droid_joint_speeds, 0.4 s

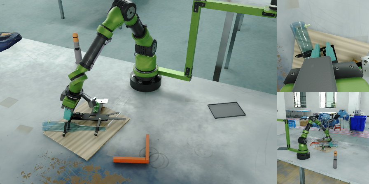R joints 2 34 -17 105 -25 39 63, 422 -184 48, 7 -33 -94, -97 -23 1, 21. Camera 1054 430 787, -73 -33 -60, -41 91 0

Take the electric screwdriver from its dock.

[0.01, -0.01, 0.01, 0.01, 0.00, -0.01, -0.02, 0.88]
